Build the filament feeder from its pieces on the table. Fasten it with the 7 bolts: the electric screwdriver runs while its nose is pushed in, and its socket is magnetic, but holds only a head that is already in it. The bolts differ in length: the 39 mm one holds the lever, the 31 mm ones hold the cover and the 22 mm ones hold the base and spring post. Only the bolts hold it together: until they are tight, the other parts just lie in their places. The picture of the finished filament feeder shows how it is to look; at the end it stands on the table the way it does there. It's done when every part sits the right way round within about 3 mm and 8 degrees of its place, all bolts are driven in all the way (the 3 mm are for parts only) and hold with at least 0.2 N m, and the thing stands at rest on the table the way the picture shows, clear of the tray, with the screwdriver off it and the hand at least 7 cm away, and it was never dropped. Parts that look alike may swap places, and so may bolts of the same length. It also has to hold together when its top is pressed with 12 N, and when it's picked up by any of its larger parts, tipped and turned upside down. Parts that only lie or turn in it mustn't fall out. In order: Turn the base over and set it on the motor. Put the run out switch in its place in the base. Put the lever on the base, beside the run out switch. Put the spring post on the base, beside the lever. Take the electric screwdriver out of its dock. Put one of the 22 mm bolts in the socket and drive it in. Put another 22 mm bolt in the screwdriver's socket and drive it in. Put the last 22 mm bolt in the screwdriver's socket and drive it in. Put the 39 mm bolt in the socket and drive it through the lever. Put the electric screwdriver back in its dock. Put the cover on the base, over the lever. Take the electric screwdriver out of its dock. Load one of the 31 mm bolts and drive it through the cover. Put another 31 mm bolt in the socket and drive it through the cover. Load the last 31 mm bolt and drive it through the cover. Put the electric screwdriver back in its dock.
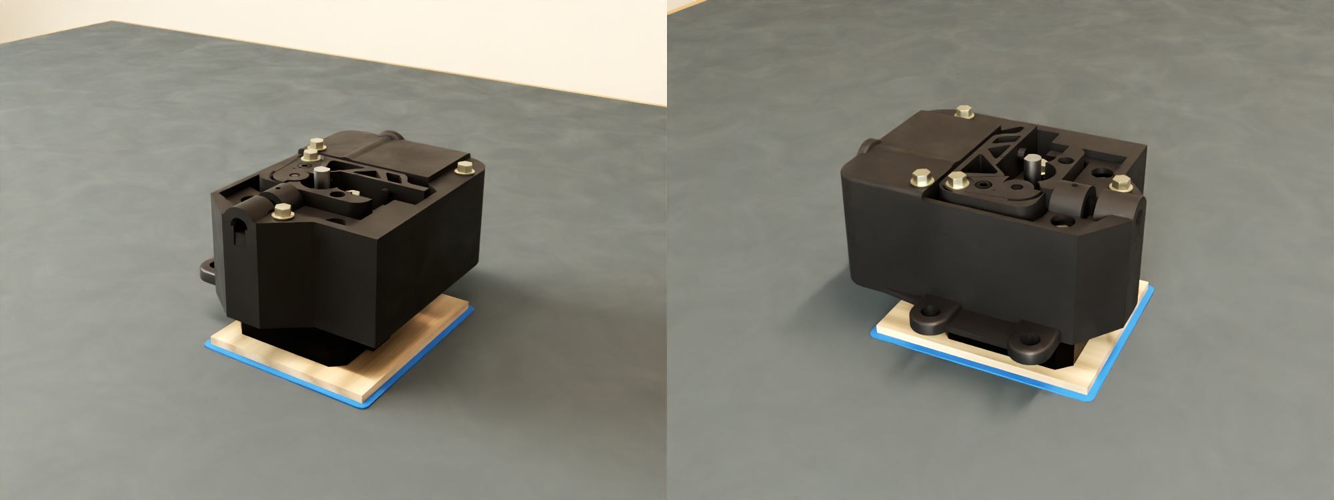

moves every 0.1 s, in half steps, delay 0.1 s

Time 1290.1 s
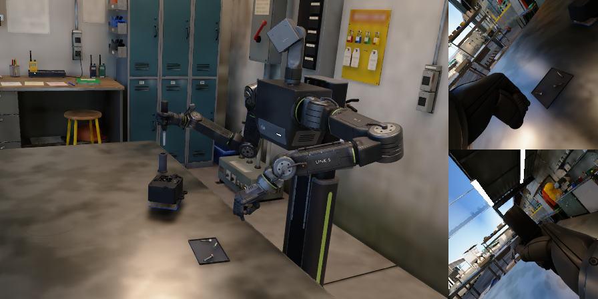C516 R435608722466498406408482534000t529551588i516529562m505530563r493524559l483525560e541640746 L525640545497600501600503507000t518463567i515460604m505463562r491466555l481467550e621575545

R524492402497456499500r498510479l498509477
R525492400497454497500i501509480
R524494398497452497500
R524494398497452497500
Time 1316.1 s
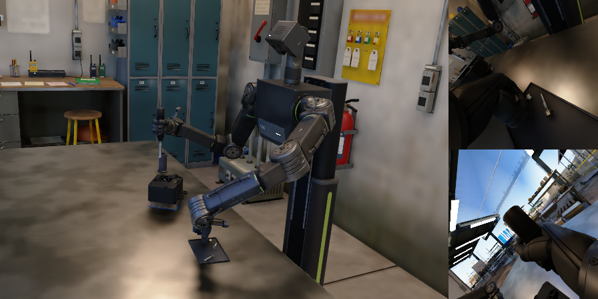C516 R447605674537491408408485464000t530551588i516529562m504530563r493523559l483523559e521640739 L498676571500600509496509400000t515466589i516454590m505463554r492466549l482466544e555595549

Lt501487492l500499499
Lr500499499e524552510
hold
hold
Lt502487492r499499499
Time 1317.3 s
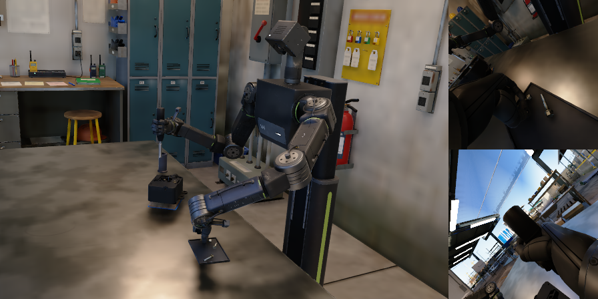C516 R447605674537491408408485464000t529552588i516529562m504530563r493523559l483523559e521640739 L498676571500600509496509400000t515465589i516455591m505462553r491464547l482465543e559601550

hold
hold
hold
hold
hold
Rr499511482
Rt499511493
hold
hold
hold
Lt502487493
hold
hold
Li503514490
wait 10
Lt503487493
hold
hold
hold
hold
hold
hold
hold
hold
hold
L503492499
L503478499
L500466500500494500500
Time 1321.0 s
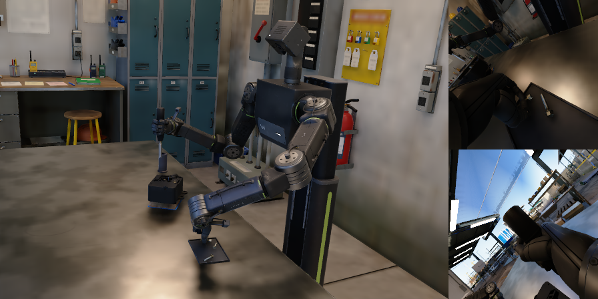C516 R447605674537491408408485464000t530552588i516529562m504530563r493524559l483523559e521640739 L498675571500600509496509400000t515465589i516455591m505462553r491464547l482465543e559601550

L496458503501484498500i503514489
L494462508504472497500
L490472511506462496500
L489480513507456495500
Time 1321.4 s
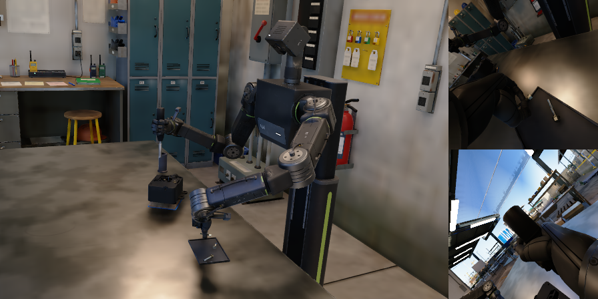C516 R447605674537491408408485464000t530552588i516529562m504530563r493524559l483523559e521640739 L497670571500600509503509400000t516465589i516454591m505462553r491464547l482465543e562598548

L487484514507454495500
L487484514506452496500
L487484514506452496500e524490487
Rr500511481 L488484512506452496500
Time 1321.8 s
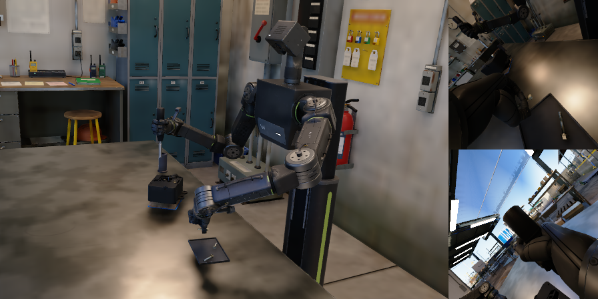C516 R447605674537491408408485464000t530552588i516529562m504530563r493524559l483523559e521640739 L494667574500599513529512405000t516465589i516454591m505462553r491464547l482465543e566598546

L488484512507452495500
L487484514507450495500
L487484514507450495500
Rr499511481 L487484514506452496500
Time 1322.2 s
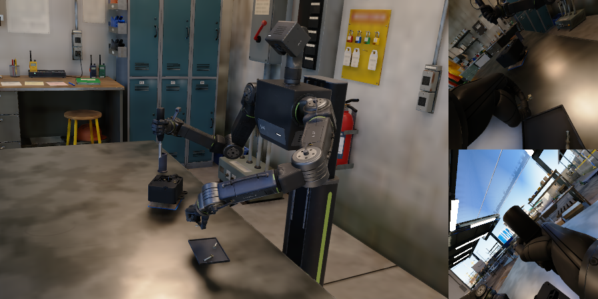C516 R447605674537491408408485464000t530552588i516529562m504530563r493524559l483523559e521640739 L492664576499599516555514418000t516465590i516454591m505462553r491464547l482465543e570596544

L488482516506452496500
L489484514506452496500
L489484514506452496500e504472491
L487484514507452495500
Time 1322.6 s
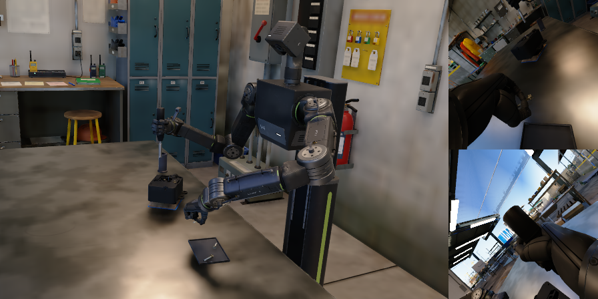C516 R447605674537491408408485464000t530552588i516529562m504530563r493524559l483523559e521640739 L489662578497598519576514437000t516465590i516454591m505462553r491464547l482465543e574593542

Rm501506478r498511481 L486482515509452495500
L484482514512452495500
L484482514515454496500
L484482514520456496500
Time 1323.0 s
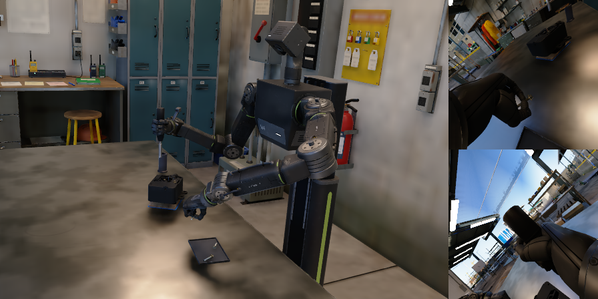C516 R447605674537491408408485464000t530552588i516529562m505530563r493523559l483523559e521640739 L486659581495597522591514461000t516465590i516455591m505462553r491464547l482465543e573588541

L484480514526458497500t501487493
L486480515530462497500
L484482514537466498500
R506494487502498501500 L487484514540472500500
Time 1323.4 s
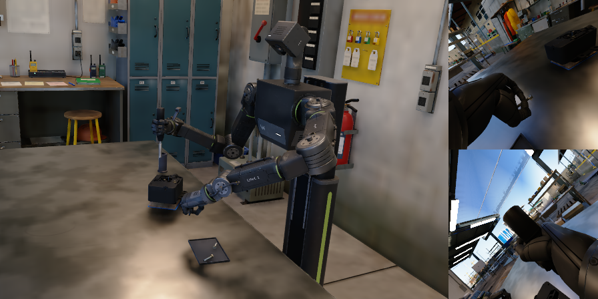C516 R447605674537491408408485464000t530552588i516529562m505530563r493523559l483523559e521640739 L483656583491594531597515484000t516465590i516454591m505462553r491464547l482465543e572586541

R514488467502494501500 L485486513544476501500
R524480438502488501500 L488488512545482504500
R536474413500484500500m500505478 L488488510547484505500
R542470396500482500500 L489488508546488507500
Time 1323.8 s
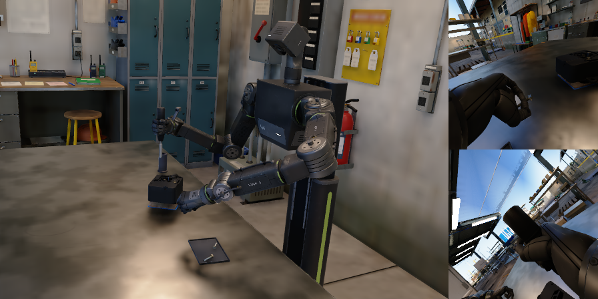C516 R448604671539491408409485462000t530552588i516529562m505530563r493523559l483523559e520640738 L480653586485585551599516503000t516465590i516454591m505462553r491464547l482465543e574589541

R545466386500480500500 L489488508547488508500
R544464383502480501500 L489488508547490508500
R544460381502480501500 L488490510549490508500
R546460382502480501500r499511482 L488490510549490508500
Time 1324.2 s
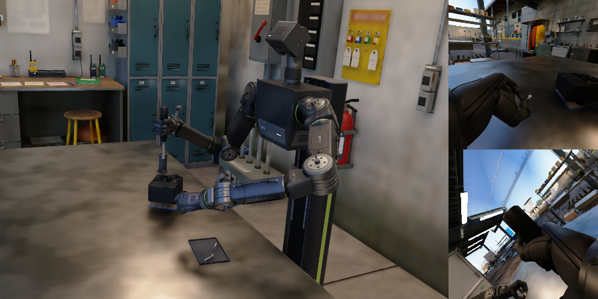C516 R456599651550491414414485451000t530552588i516529562m505530563r493523559l483523559e514641731 L477651588478566572597516516000t516465590i516454591m505462553r491464547l482465543e579603545

R549460381502480501500l497511478 L488490510549488508500
R547462381502480501500 L489490513549488508500
R544462381501480503500 L489492513547488508500e510578558
R544462381502480501500 L489492514547490508500e507580568
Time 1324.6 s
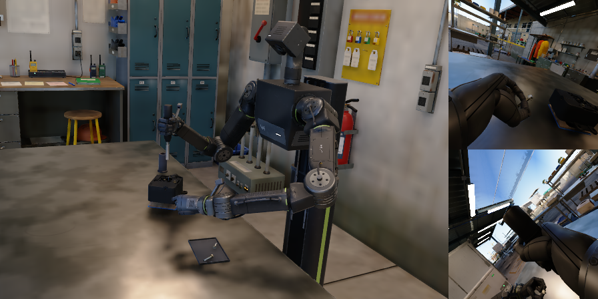C516 R462594633559491420420485442000t530552588i516529562m505529563r493523559l483523558e506639721 L475649589471545584596515525000t516465590i516454591m505462553r491464547l482465543e581616551

R547462381502480501500l498511478 L489492514547490508500e503580575
R548460379502480501500e457470415 L488492516547490508500e500576578
R549460381502480501500e444456428 L488492516548490506500
R548462383502480501500e433442441 L488492516548490506500e493562579
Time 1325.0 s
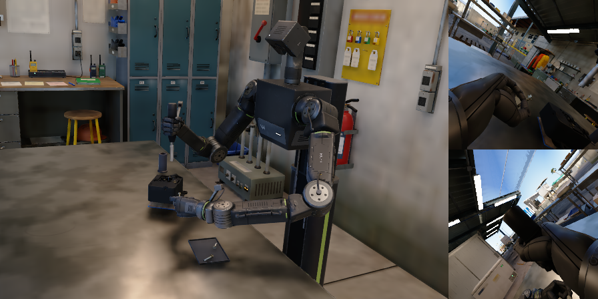C516 R471587611570491429429485432000t530552588i516528562m505529563r493523559l483523558e499636706 L472646592464516592593510534000t516465590i516454591m505462553r491464547l482465543e582628563

R545466386502482501500e431432446 L488492516547490508500
R537478402502486501500e448440446 L490494515541490507500i503514488e489548577
R526490424502490501500 L494494513533492505500
R517500452502494501500e492478463 L497496510523494502500
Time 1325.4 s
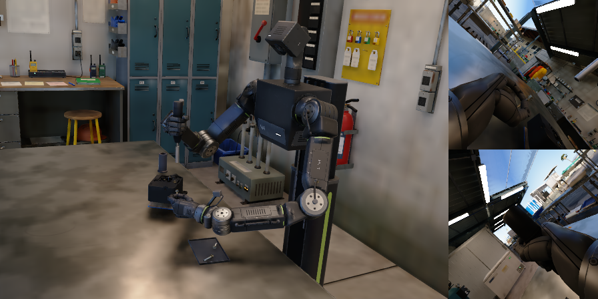C516 R479582592578491438437485424000t530552588i516528562m505529563r493523559l483523558e489626696 L470644594459490591591503541000t516465590i516454591m505462553r491464547l482465543e581638575

R510500476 L499496506
Rl499512479
R503498499499500502500m500506478
hold
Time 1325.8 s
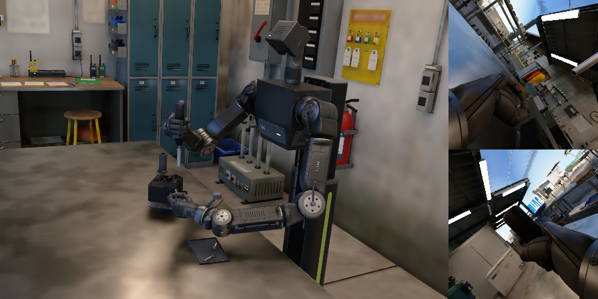C516 R481582585579491440439486422000t530552588i516528562m505529563r493523559l483523558e488624691 L469644595457480588590499544000t516465590i516454591m505462553r491464547l482465543e581640580

hold
Rl498511479
hold
hold
hold
hold
hold
hold
hold
Rr499511483
hold
hold
hold
hold
hold
Rl498511479
hold
hold
Ri501510481
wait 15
Rl498512480
Ri502510482
hold
hold
hold
hold
hold
Rr498511484
hold
hold
hold
hold
hold
Rr499511483
hold
Rt499510493i501510482
hold
hold
Rt499510494
hold
hold
hold
hold
hold
Rm501506478
hold
Rr499511483
hold
hold
hold
Rm500506478
hold
hold
hold
hold
hold
Rl498511479
hold
hold
hold
hold
Rt498510494
hold
hold
hold
hold
hold
Lt501488493
hold
hold
hold
hold
Rt499510494
hold
Rm500506478
hold
hold
hold
hold
hold
Ri502510482
hold
hold
hold
hold
hold
hold
hold
L501498503500498500500
L503496504500492500500
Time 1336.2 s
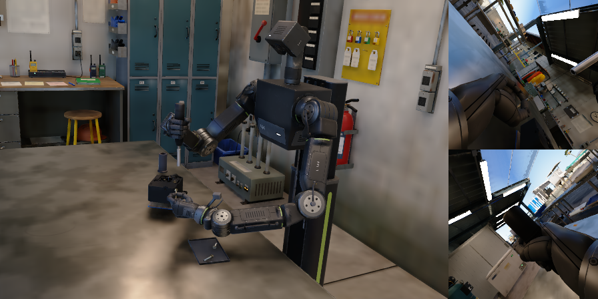C516 R481582585580491440439485422000t530552588i517528562m505529563r493523559l483523558e488624691 L469644595457480588590499544000t516465590i516454591m505462553r491464547l482465543e581640580

L503494504498484499500
L503490504496474498500
R501502503502502501500 L503488504497466496500
R499522502502506501500 L503488504497462496500
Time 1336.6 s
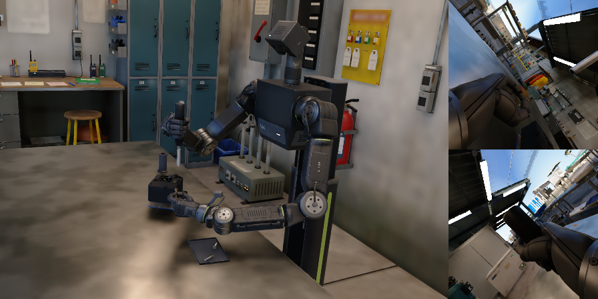C516 R481582585580491440439485422000t530552588i517528562m505529563r493523559l483523558e488624691 L469643595452481586587499549000t516465590i516454591m505462553r491464547l482465543e583642582

R496544500501512503500 L505488504499462497500
R492562498501516503500 L503490504498466499500
R489566499499516502500i501510483 L504492502498474499500
R493552501500512500500e522522511 L504494502498482499500
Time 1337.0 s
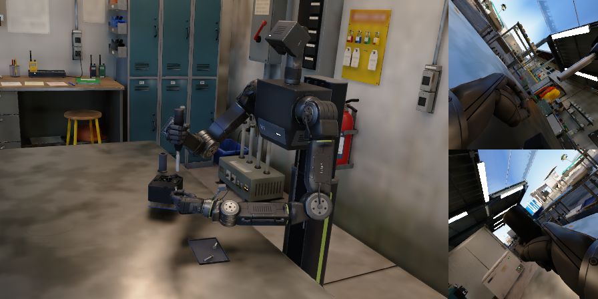C516 R480588585576491436435485425000t530552588i517528562m505529563r493523559l483523558e491627692 L469641595433483572574499568000t515465590i516455591m505462553r491464547l482465543e588645589

R497534501 L502492501
R502518501 L503492504
L501492503t502488493
hold
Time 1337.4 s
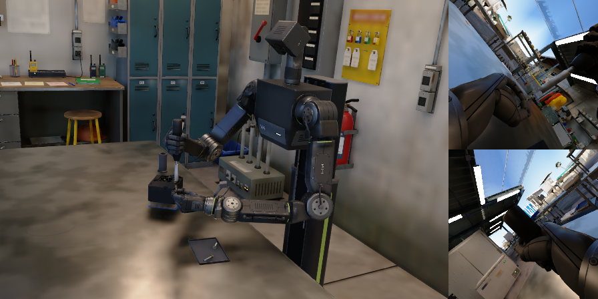C516 R478595584573491432431485429000t530552588i516529562m504529563r493523559l483523558e494630693 L469641595428484567568499573000t515465590i516455591m505462553r491464547l482465543e590645592

hold
hold
hold
hold
hold
Ri501510482
hold
hold
hold
hold
hold
hold
Ri502510482
hold
hold
hold
Rr498511482
hold
hold
hold
hold
hold
Rr499511483
hold
Ri501510482
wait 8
Rt499511493
hold
hold
Rm501506478
hold
Rr499511483
hold
hold
hold
Rm500506478
hold
hold
hold
hold
Rl499512480
hold
Ri502510482
hold
hold
hold
Rl498511480
hold
hold
Rl498511480
hold
hold
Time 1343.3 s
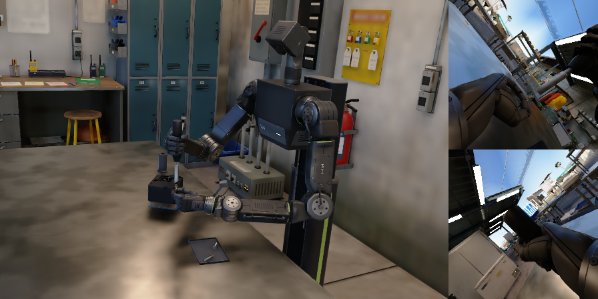C516 R478596584573491432431485429000t530552588i516529562m505529563r493523559l483523558e494630693 L469640595428484567568499573000t515465590i516455591m505462553r491464547l482465543e590645591

hold
hold
hold
Ri501510482
hold
Rr499511484
hold
hold
hold
Rt498511493
hold
hold
hold
Rm500506478
hold
hold
hold
Rr498511483
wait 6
Rr499511483
hold
hold
hold
hold
L502498501502500501500
L503496499
L503494499
L502490501
L501486503
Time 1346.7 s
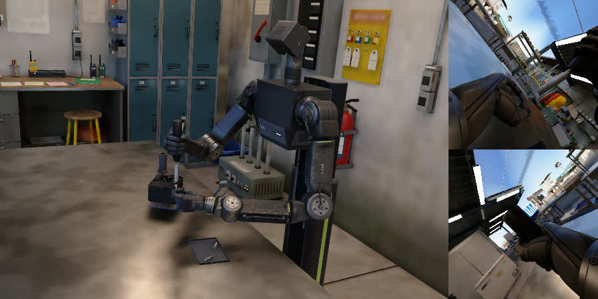C516 R478596584573491432431485429000t530552588i516529562m504529563r493523559l483523558e494630693 L469640594428483567568498573000t515465590i516455591m505462553r491464547l482465543e590645591

L503484504
Ri502510482 L504484502
L502488501
L502492501
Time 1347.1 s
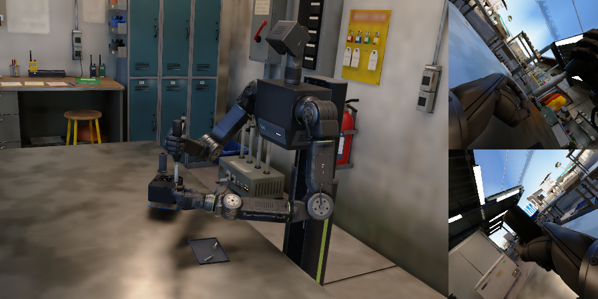C516 R478596584573491432431485429000t530552588i516529562m504529563r493523559l483523558e494630693 L469638594428483567568498573000t516465590i516455591m505462553r491464547l482465543e590645590

L502494501
L503494504
Rt499510494 L503494504
hold
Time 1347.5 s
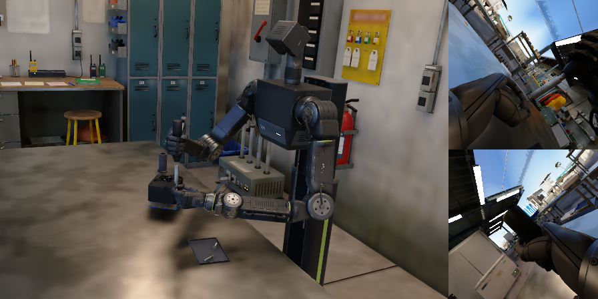C516 R478596584573491432431485429000t530552588i516529562m504529563r493523559l483523558e494630693 L469637594428483567568498573000t516465590i516455591m505462553r491464547l482465543e590645589

L501496503500498500500
Rr499511483 L501498503504488497500
L503498504505478494500
L503498504502490496500i503515488
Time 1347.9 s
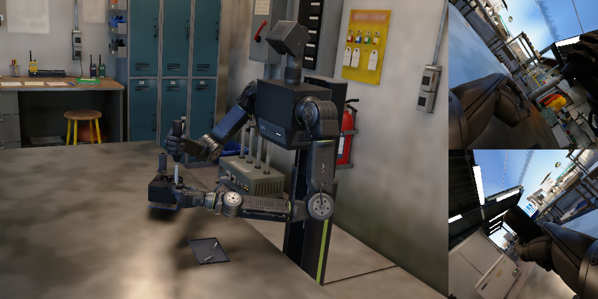C516 R478596584573491432431485429000t530552588i516529562m504529563r493523559l483523558e494630693 L469636594426483566567498574000t516465590i516455591m505462553r491464547l482465543e591645589

L502496501498510504500
L499498497493528510500
L499500497493532510500
R502498501t499511493 L501500498496516505500
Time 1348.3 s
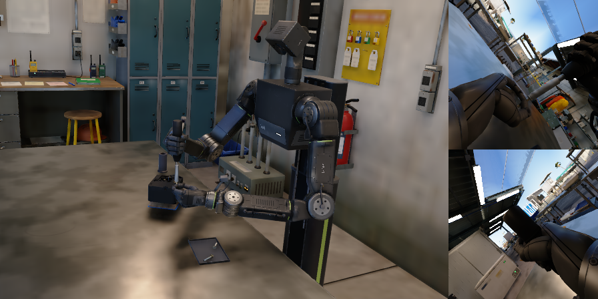C516 R478596584573491432431485429000t530552588i516529562m504529563r493523559l483523558e494630693 L469636595427483566567498574000t516466590i516455591m505462553r491464547l482465543e590645589

L504498502501494498500
L505496504504484495500
L504494506
hold
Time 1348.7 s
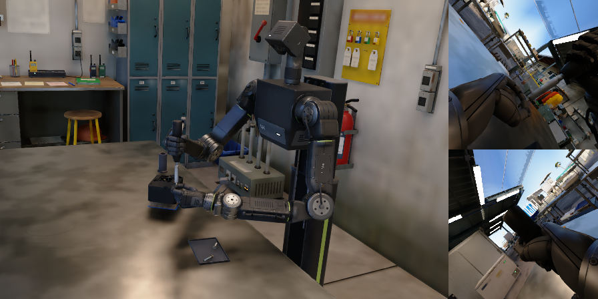C516 R478596584573491432431485429000t530552588i517529562m504529563r493523559l483523558e495630693 L469636594430483570571500571000t516466590i516455591m505462553r491464547l482465543e590644588

hold
Rl498511479
Rt498511493
hold
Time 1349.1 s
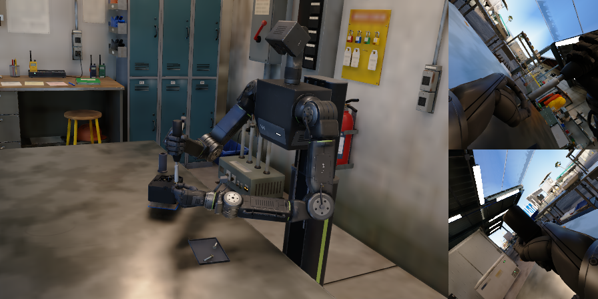C516 R478596584573491432431485429000t530552588i517529562m505529563r493523559l483523558e494630694 L469636594427483567568498573000t516466590i516455591m505462553r491464547l482465543e590645589

Ri501510482
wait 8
Rm501506478
hold
hold
hold
hold
Rm500506478
hold
hold
hold
hold
hold
Rl499512480
Lt501488493
hold
hold
Rl498511480
hold
hold
hold
hold
hold
hold
hold
Rm500506478r498511483
hold
hold
hold
hold
hold
hold
Rr499511483l498511480
hold
hold
hold
hold
hold
Lt502488493
hold
hold
hold
hold
hold
hold
hold
L502498501t501492496i502510493
Lt500498499i500503498
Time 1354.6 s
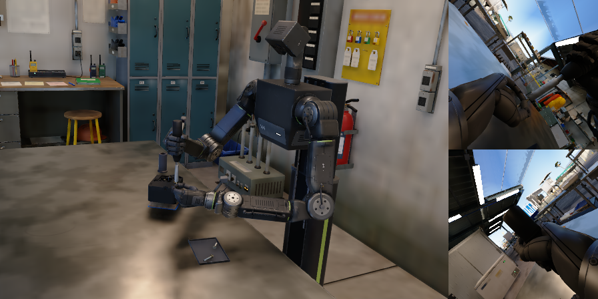C516 R478596584573491432431486429000t530552587i516529562m505529563r493523559l483523558e494630694 L469636594427483567568498573000t515466590i516455591m505462553r491464547l482465543e590645589

Lt500501500i500499500
Lt500502500i500498500
Lt500503500i500498500
Lt500503500i500497500
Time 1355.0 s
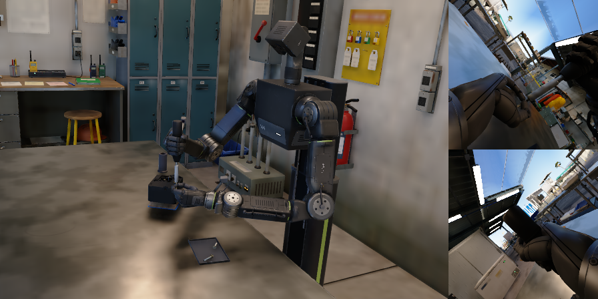C516 R478596584573491432431485429000t530552588i516529562m504529563r493523559l483523558e494630693 L469636594428483567568498573000t515467590i516453591m505462553r491464547l482465543e590645589

Rl498512480 Lt500507500i499493500m500501503r500502502l500500502
Lt500507500m500500505r500501503l500501503
Lm500500505r500502506l500502505
Lm500500505r500500504
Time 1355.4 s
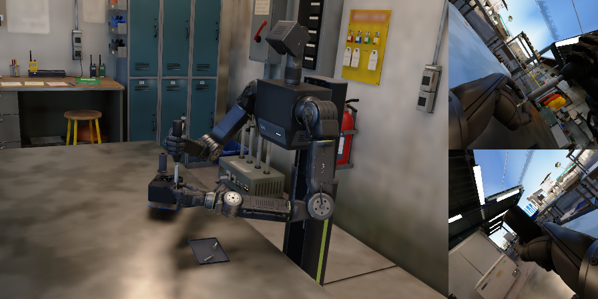C516 R478596584573491432431485429000t530552588i516529562m504529563r493523559l483523558e495630693 L469636594427483567568498573007t515474590i515447591m505463557r491465549l482466545e590645589

Li500499500m500501504r500500502l500500503
Lm500501504r500500502l501500501
R498496508 Lm500500502l501500501
R487494522
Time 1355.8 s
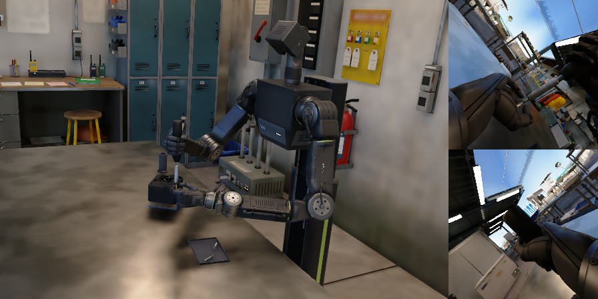C516 R478596584573491432431485429000t530552588i516529562m504529563r493523559l483523558e495630693 L469636594427483567568498573008t515475590i515445591m505464562r492466553l482467549e590645589

R476494549r499511483 Lr500500501l500500501
R474500581501502503500 Lr500500501l500500501
R478506609501504503500 L501498503498502499500
R481508626501506503500 L501498503498508499500
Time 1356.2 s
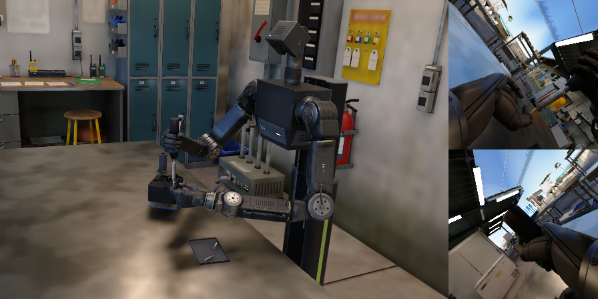C516 R474596593572491431431485429000t530552587i516529562m504529563r493523559l483523558e494631698 L469636594428483567568498573009t515475590i515445591m505463562r492466555l482467550e590645589

R483510634499506502500 L500498500500516500500
R485512635499504502500 L499498497500524500500
R486514633498504504500 L497498496500532500500
R486512633500504504500i502509482e535502602 L499500497500536500500
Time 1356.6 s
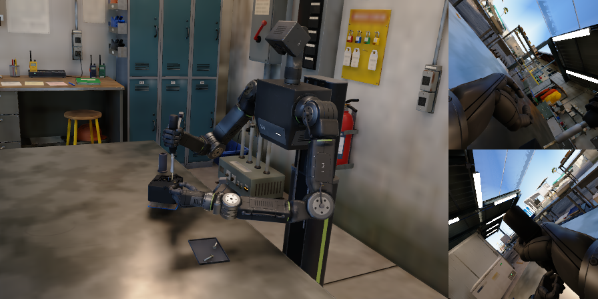C516 R471598612569492428428485432000t530552587i516529562m504529563r493523559l483523558e497634717 L469636595433483572573498568009t515476590i515445591m505463562r492466555l482467550e589643585

R484512633500504504500 L499500497500538500500
R484512633499504502500 L497498496500538500500
R485516631499504502500t498511494 L497498496498536499500
R487520618 L499498497500528500500e467478466
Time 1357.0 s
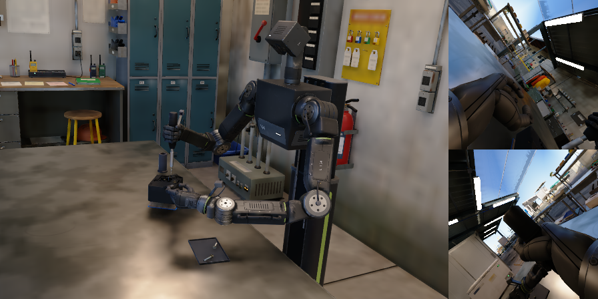C516 R468601637566492425425484435000t530552587i517529562m504529563r493523558l483523558e504634734 L469636595452483586587498549009t515475590i515445591m505463562r492466555l482467550e584639577

R490522598499502502500r499511484 L501498498500520500500
R495524560
R499524529
R501518507
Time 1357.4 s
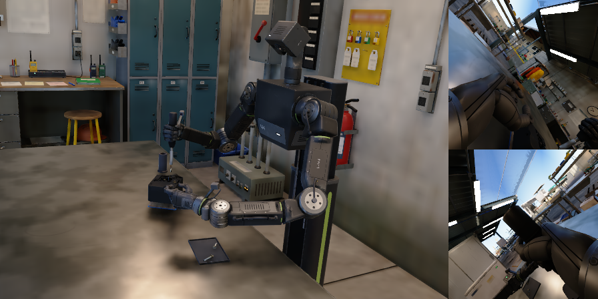C516 R466605652565492424424483437000t530551588i517529562m504529563r493523558l483523558e512634743 L469636594462483591592498539009t515475590i515445591m505463562r492466555l482467550e580636573

Rt498511492l499512481
R502504501
hold
Rt498511493
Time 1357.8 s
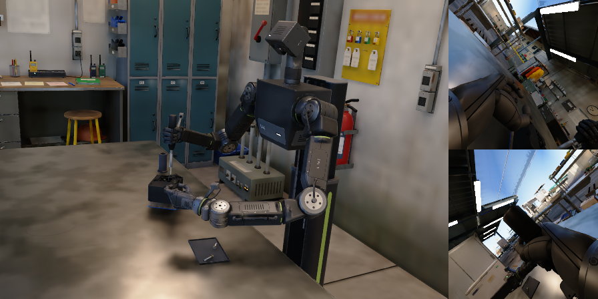C516 R466607652565492424424483437000t530552587i517529562m505528562r493523558l483523558e513635743 L469636594462483591592498538009t515475590i515445591m505463562r492466555l482467550e580636572

hold
Rl498511481
hold
hold
hold
Ri501509482r498511484
hold
hold
hold
hold
hold
hold
hold
Rt499510494
Rr499511484
hold
hold
hold
Rl498511481
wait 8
Rr499511485
hold
hold
hold
hold
hold
Rm500507480
Rt498511493
Rr499511484
hold
hold
Rl499512480
Ri502509482
hold
Rt499511493
hold
hold
hold
Rr498511484
Rl498511481
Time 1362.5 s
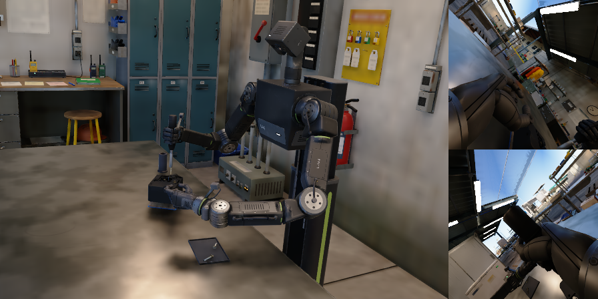C516 R466607652565492425425483437000t530552587i517529562m505528562r493524559l483523558e513635743 L469636594462483591592498538009t515475590i515445591m505463562r492466555l482467550e580636572

hold
hold
hold
hold
Rr499511484
hold
hold
hold
hold
hold
hold
Ri501509482
Rt498511493
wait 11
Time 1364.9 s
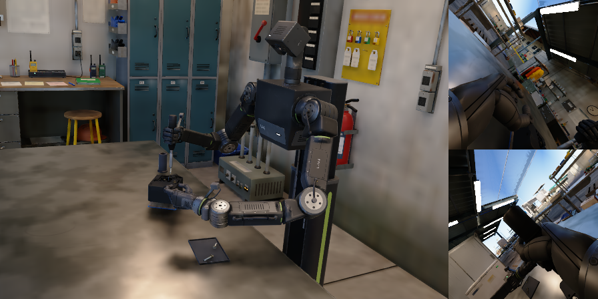C516 R466607652565492425425483437000t530552587i516529562m505528562r493524559l483523558e513635743 L469636594462483591592498538009t515476590i515445591m505463562r492466555l482467550e580636572

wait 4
Rr499511483
hold
R503498499
R503500499504500502500
R503502499
R503504499
